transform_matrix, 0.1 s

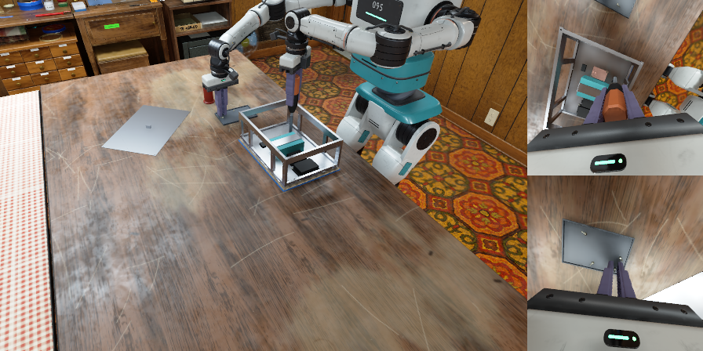R 610 -265 778, 0 -7 -100, 99 10 0, 10. L 450 2 924, 0 -1 -100, -85 -53 0, 34. Base. Camera 1041 936 1522, -35 -68 -65, -89 46 0
right matrix: -0.100 0.995 0.004 0.610 0.993 0.100 -0.068 -0.265 -0.068 -0.003 -0.998 0.778; gripper: 0.010
left matrix: 0.530 -0.848 0.004 0.450 -0.848 -0.530 -0.007 0.002 0.008 0.000 -1.000 0.924; gripper: 0.034
base: 0.000 0.000 0.000

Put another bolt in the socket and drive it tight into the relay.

right matrix: -0.100 0.995 0.004 0.610 0.993 0.100 -0.068 -0.265 -0.068 -0.003 -0.998 0.775
left matrix: 0.529 -0.848 0.001 0.451 -0.848 -0.529 -0.009 0.001 0.008 0.004 -1.000 0.922; gripper: 0.024
